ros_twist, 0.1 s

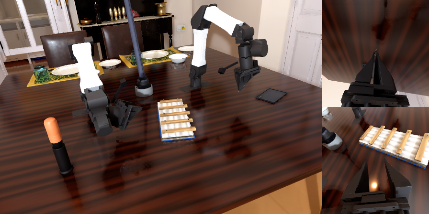R 326 -129 99, -31 81 -50, 94 34 -3, 45. L 362 370 85, 13 13 -98, -98 17 -10, 6. Camera 1188 -324 542, -84 29 -46, 36 93 -7

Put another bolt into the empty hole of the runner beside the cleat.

right_twist: {linear: {x: 0.000, y: 0.000, z: 0.000}, angular: {x: 0.00, y: 0.00, z: 0.00}}
right_gripper: {position: 0.045}
left_twist: {linear: {x: -0.015, y: -0.212, z: -0.028}, angular: {x: 0.60, y: -0.19, z: -0.90}}
left_gripper: {position: 0.000}
